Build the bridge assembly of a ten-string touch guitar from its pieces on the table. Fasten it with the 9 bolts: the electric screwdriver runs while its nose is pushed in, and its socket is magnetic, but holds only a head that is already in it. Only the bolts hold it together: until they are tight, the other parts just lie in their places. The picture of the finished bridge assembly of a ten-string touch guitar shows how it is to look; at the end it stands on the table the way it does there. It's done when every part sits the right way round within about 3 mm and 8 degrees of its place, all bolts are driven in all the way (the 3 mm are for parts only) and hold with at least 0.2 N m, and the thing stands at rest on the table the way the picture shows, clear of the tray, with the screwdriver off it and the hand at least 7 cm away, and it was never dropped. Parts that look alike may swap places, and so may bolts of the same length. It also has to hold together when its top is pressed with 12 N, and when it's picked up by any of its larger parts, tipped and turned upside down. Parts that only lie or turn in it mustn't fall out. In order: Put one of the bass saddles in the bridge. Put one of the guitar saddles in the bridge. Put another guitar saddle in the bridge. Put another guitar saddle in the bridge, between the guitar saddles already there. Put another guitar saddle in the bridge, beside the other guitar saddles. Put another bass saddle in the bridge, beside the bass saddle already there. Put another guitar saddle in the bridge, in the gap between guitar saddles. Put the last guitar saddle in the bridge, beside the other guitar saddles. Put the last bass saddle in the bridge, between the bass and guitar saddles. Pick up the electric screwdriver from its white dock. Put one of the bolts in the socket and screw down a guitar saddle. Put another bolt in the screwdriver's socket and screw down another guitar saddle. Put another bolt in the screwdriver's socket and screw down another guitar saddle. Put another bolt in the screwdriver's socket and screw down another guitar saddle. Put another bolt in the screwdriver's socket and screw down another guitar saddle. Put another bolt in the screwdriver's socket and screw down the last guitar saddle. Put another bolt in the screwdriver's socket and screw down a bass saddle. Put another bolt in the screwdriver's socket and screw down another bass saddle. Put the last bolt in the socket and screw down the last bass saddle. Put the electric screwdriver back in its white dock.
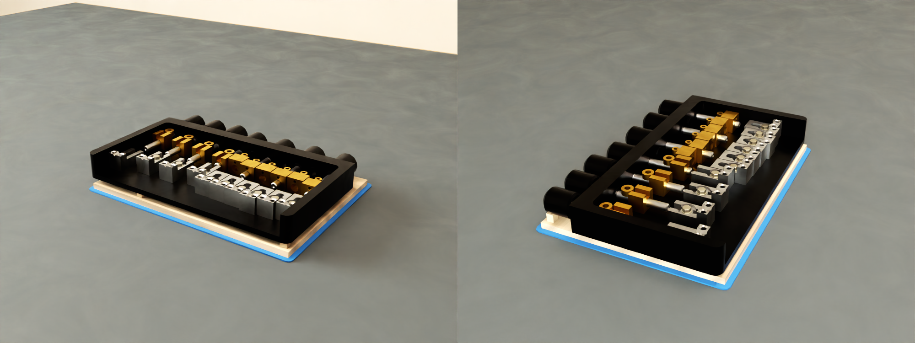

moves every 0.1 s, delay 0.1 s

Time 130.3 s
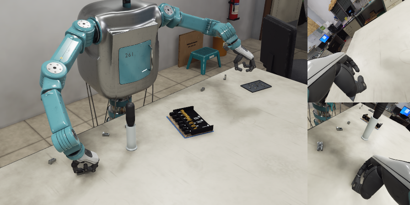C528 R440700496469594511587524543000t518536606i519556607m507544569e413621536 L618660638499600500401499515006t518468606i518437608m506456574e585625713

Rm500500497
Rm500500497
Rm500500497
R500497500m500501498
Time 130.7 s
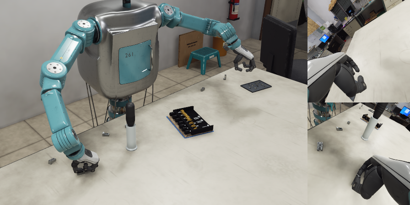C528 R440700496469594511587524543000t518536606i519556608m507544565e413621536 L618660638499600500401499515006t518468606i518437608m506456574e585625713

R501492500
R512487498m500501499
R530486494501501500500
R545486493
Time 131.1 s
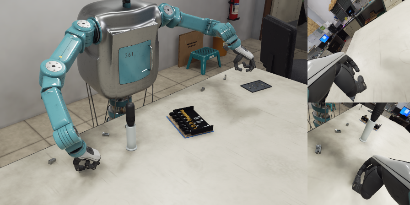C528 R444696496469594511587524543000t518536606i519556608m507545563e412619536 L618660638499600500401499515006t518468606i518437608m506456574e585625713

R551487496
R551487499500501501500
R551488503
R552490507500501500500
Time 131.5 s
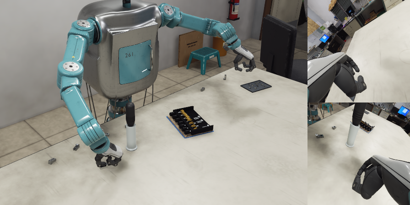C528 R465690494468594512587524542000t518536606i519556608m507545563e429619534 L618660638499600500401499515006t518468606i518437608m506456574e585625713

R552491511
R551492514500501500500
R550493518e528495504
R548494521500501500500t501505498
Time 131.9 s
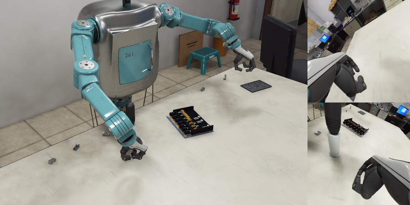C528 R487687500468594513588524541000t518536606i519556608m507545563e443619536 L618660638499600500401499515006t518468606i518437608m506456574e585625713

R546494522500501500500
R545495525501501500500
R544496528t501506497i501494497
R543497530500501500500
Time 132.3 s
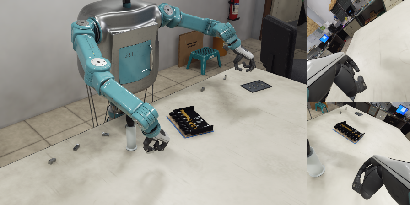C528 R507684510468594514588525540000t518536606i519556608m507545563e453617538 L618660638499600500401499515006t518468606i518437608m506456574e585625713

R542497532500501500500e518496506
R541497534
R540498536501501500500
R538498538
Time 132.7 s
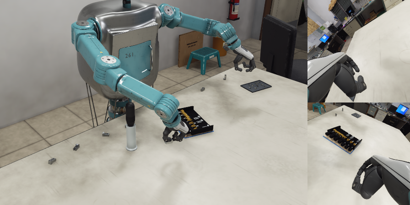C528 R522683522467593514588525539000t518536606i519556608m507545563e462616541 L618661638499600500401499515006t518468606i518437608m506456574e586626713

R535500540
R533501541500501500500e517498510
R531502543
R528503545
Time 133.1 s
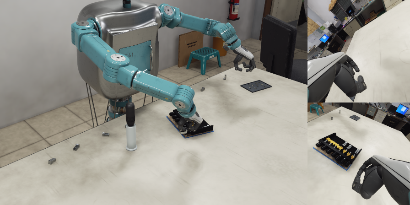C528 R540683541467593516589525538000t518536606i519556608m507545563e470616546 L618660638499600500401499515006t518468606i518437608m506456574e586626713

R525504546501501499500
R522504547501502500500e513500510
R518505549
R515507551
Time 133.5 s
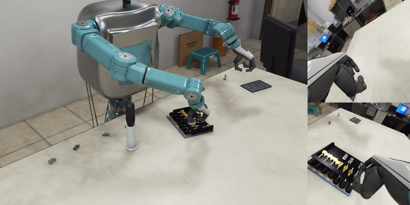C528 R550685561467593517590525537000t518536606i519556608m507545563e476617551 L618660638499600500401499515006t518468606i518437608m506456574e586626713

R511508552501501499500
R507509551e509499509
R503509551500501500500
R501507546500501500500
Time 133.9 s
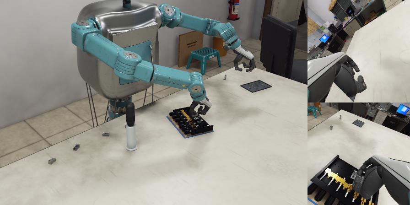C528 R554688583468593517590525536000t518536606i519556608m507545563e480617555 L618660638499600500401499515006t518468606i518437608m506456574e585626713

R499506536501501500500
R499503522
R499501509
R500500502
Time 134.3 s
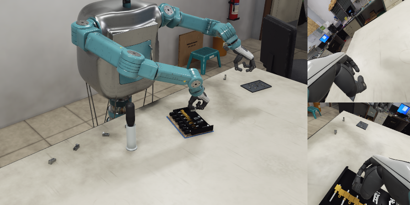C528 R554690596468593518590525535000t518536606i519556608m507545563e483617558 L618660638499600500401499515006t518468606i518437608m506456574e585625713

hold
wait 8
R500501500
R500505500
R500509501
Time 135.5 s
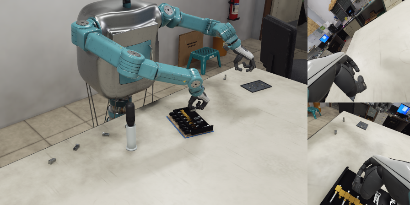C528 R554691596468593519590524535000t518536606i519556608m507545563e483617558 L618660638499600500401499515006t518468606i518437608m506456574e585625713

R499510500
R499508499
R500507499
R500506500
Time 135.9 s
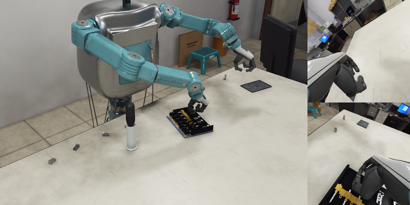C528 R554695596468593519590524535000t518536606i519556608m507545563e483619558 L618660638499600500401499515006t518468606i518437608m506456574e585625713

R500504501
R500503500
Rt500505498
Rt500504499i500496498
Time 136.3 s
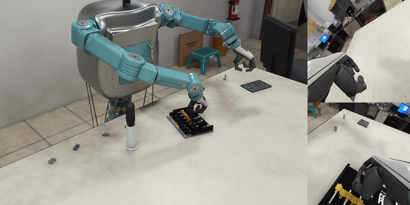C528 R554696596468593519590524535000t518536606i519556608m507545563e483621559 L618660638499600500401499515006t518468606i518437608m506456574e585625713

R500502499t500502499i500499499
Rt500500499i500501500
Rt500499499i500502500
Rt500498500i500503500
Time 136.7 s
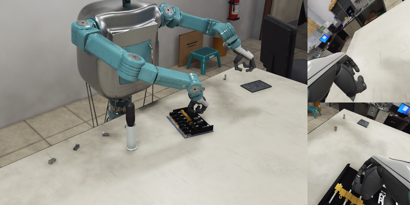C528 R554696596468593519590524535000t518535606i519556607m507545563e483621559 L618660638499600500401499515006t518468606i518437608m506456574e585625713

Rt500498500
R500500500500500501500t500497501i500503501
R501499501499500503500t500496501i500504501m500500501
R501498501498500505500
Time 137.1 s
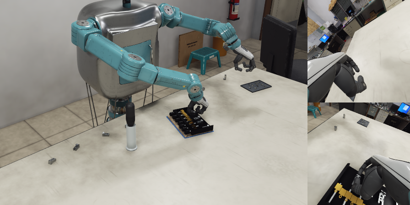C528 R554697596467592518590525535004t518533606i519559608m507545563e483621559 L618660638499600500401499515007t518468606i518437608m506456574e585625713

Rt500499500i499502500m500499503
Rm500499506
Rm500500506
Rt499500500m500500506
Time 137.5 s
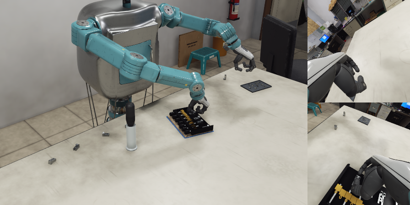C528 R554696596463591517589529535007t518531606i518562608m507544567e485620561 L618660638499600500401499515007t518468606i518437608m506456574e585625713

Rm500500505
hold
Rm500500503
hold
hold
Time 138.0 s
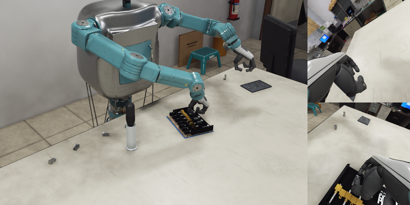C528 R554696596463591517589529535007t517531606i518562608m507544574e485620561 L618660638499600500401499515007t518468606i518437608m506456574e585625713

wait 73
R500499500
R500494500
R498488499500498500500e497498494
R488484498499491499500
R476484497499483498500
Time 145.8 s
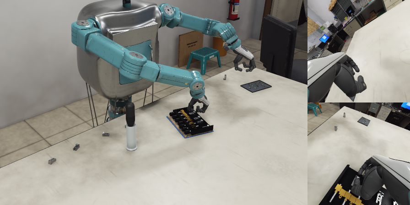C528 R553693596463591517589529536007t517531606i518562608m507544574e484620560 L618660638499600500401499515007t518468606i518437608m506456574e585626713

R465485496499476497500
R458489494500471496500
R455492493500469496500
R455494494501469496500
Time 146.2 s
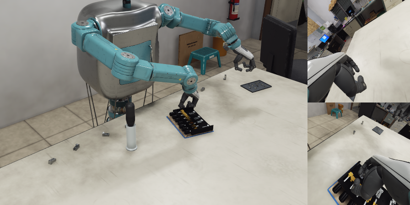C528 R540687594465594503574526562007t517531606i518562608m507544574e476617551 L618660638499600500401499515007t518468606i518437608m506456574e586626713

R454495495501469496500
R453497495502469497500
R454498495502469497500
R454500494502469497500e476499488
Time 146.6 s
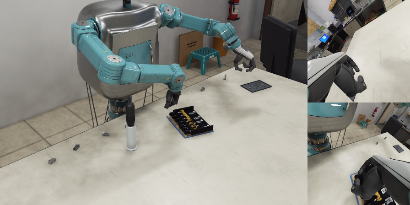C528 R520685591473596489541521589007t517531606i518562608m507544574e464617543 L618660638499600500401499515007t518468606i518437608m506456574e586626713

R454501493503469497500
R454502492504468498500
R453502492504468498500
R453502492504469499500e476497492
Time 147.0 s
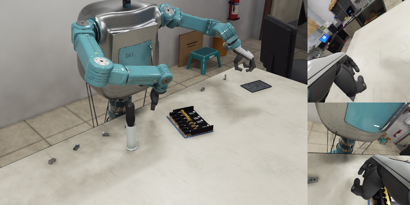C528 R501685588485598484498516599007t517531606i518562608m507544574e453617538 L618660638499600500401499515007t518468606i518437608m506456574e586626713

R454503492504469499500
R454503492504469499500
R454504492504469500500
R454505491504469501500
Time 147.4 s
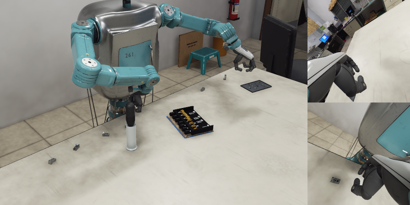C528 R482686585496599485455512589007t517531606i518562608m507544574e442616535 L618660638499600500401499515007t518468606i518437608m506456574e585626713

R455507491505469501500
R455508491505469501500e479498498
R456509492504469502500
R458510491504469502500
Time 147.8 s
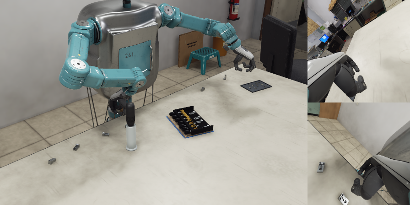C528 R463689581502600491421507560007t517531606i518562608m507544574e432616534 L618660638499600500401499515007t518468606i518437608m506456575e585626713

R458511491504469503500
R459512492504471503500
R466511493503476503500
R476509495502482502500
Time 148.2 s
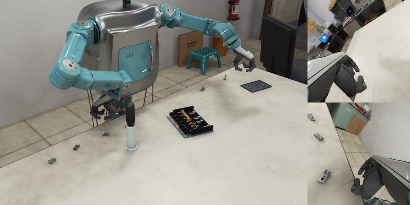C528 R445693577502600498402502520007t517531606i518562608m507544574e423617534 L618660638499600500401499515007t518468606i518437608m506456574e586626713

R487505498501490501500
hold
hold
hold
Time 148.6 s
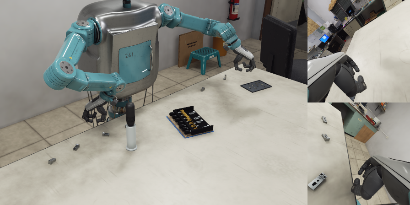C528 R438696576500600501400500503007t517531606i518562608m507544574e420618534 L618660638499600500401499515007t518468606i518437608m506456574e586626713

hold
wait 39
R502500496498500499500
R507501489495501496500
R513502481492502492500
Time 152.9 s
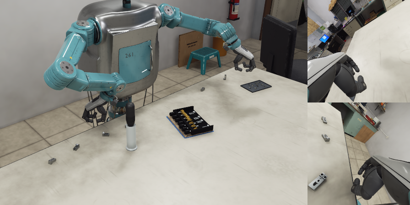C528 R438696575501600499400501503007t517531606i518562608m507544574e420617534 L618660638499600500401499515007t518468606i518437608m506456575e586626713

R518502473489502490500e496491499
R520502469487502489500
R520502469487502488500
R515503475490501490500
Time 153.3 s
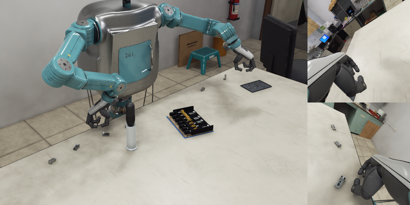C528 R446697564514598484401514505007t517531606i518562608m507544574e418615534 L618660638499600500401499515007t518468606i518437608m506456574e585625713

R508505486494501494500
R503507496
R501507500500500500500
R500506500
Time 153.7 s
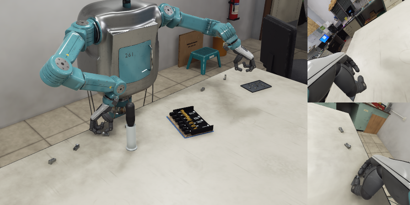C528 R450699557522594475403524505007t517531606i518562608m507544574e417615534 L618660638499600500401499515007t518468606i518437608m506456574e585625713

R500504500
R500503500
Rt500502500i500499500
Ri500498499
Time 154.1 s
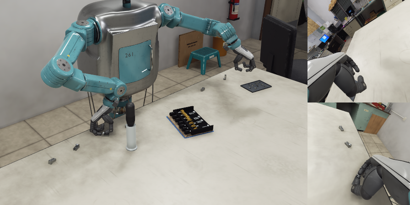C528 R450700557522594475403524505006t518532606i518562608m507544574e418615534 L618660638499600500401499515007t518468606i518437608m506456574e585625713

Rt500504499i500496498m500500497
Rt501505498i501495498
Ri501495498m500500497
Rt500504499m500500497
Rm500500497
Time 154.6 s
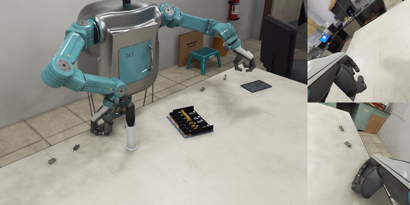C528 R450700557522594475403524505000t518536605i519558606m507544571e418616534 L618660638499600500401499515007t518468606i518437608m506456574e585625713

Ri500497499m500500497
Rt500503499m500500497
Ri501496499m500500497
Rm500500497
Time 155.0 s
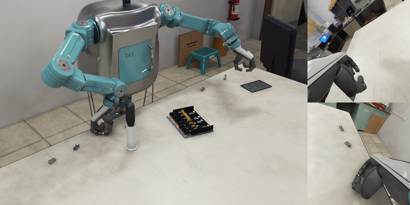C528 R450700557522594475403524505000t518537605i519558606m507544567e418615534 L618660638499600500401499515007t518468606i518437608m506456574e585625713

Rm500500497
R500501500i500496499
Rt500504499m500501498
hold
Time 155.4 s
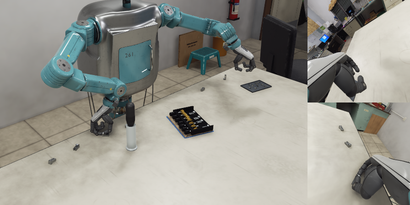C528 R450700557522594475403524505000t519536605i519557606m507544564e418615534 L618660638499600500401499515007t518468606i518437608m506456575e585625713

hold
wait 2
R501497500
R501491500
R509480503499509499500i501495498
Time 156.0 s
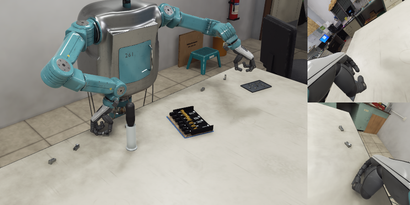C528 R450700557522594475403524505000t518537605i519557607m507545563e418615534 L618660638499600500401499515007t518468606i518437608m506456574e585625713

R521471508499522498500
R531467511499529498500
R537468513499532498500t500505498i501495497e532489497
R540472514499532498500
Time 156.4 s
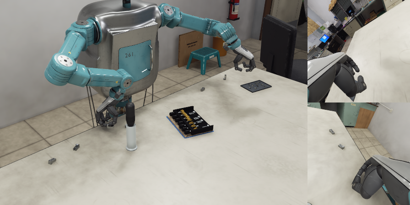C528 R458689560517593469408527529000t519537605i519557607m507545563e423612533 L618660638499600500401499515007t518468606i518437608m506456574e585625713

R541475515499532498500
R543480515498532498500i501494497
R545485514498532499500
R546489515498532499500
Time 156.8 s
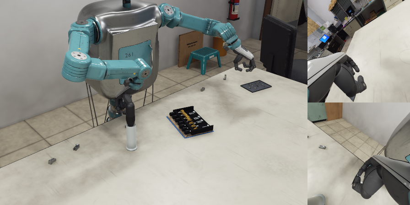C528 R475678566503592462432530567000t518537606i519557607m507545563e438609533 L618660638499600500401499515007t518468606i518437608m506456575e585625713

R546491515498532499500e534497507
R547493516497532499500 Le501497501
R549494516497532499500
R549497516497532499500
